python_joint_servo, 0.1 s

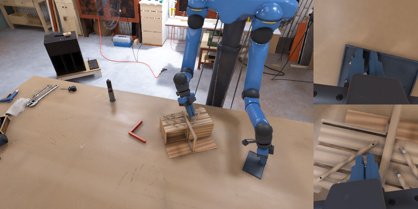R joints -19 27 96 27 -100 -43, 576 57 158, 17 52 -84, 95 -30 0, 6. L joints 24 26 77 -17 -96 67, 537 498 21, -2 32 -95, 100 8 0, 12. Torso joints 604. Base. Camera 1336 359 948, -60 -44 -67, -58 81 -1
right.servo_j([-0.328, 0.471, 1.680, 0.466, -1.754, -0.756])
right.gripper.move(0.006)
left.servo_j([0.427, 0.454, 1.340, -0.304, -1.684, 1.175])
left.gripper.move(0.012)
torso.move(0.604)
base.move(0.000, 0.000, 0.000)

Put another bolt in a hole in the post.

right.servo_j([-0.329, 0.467, 1.679, 0.466, -1.750, -0.757])
right.gripper.move(0.000)
left.servo_j([0.428, 0.454, 1.332, -0.304, -1.675, 1.178])
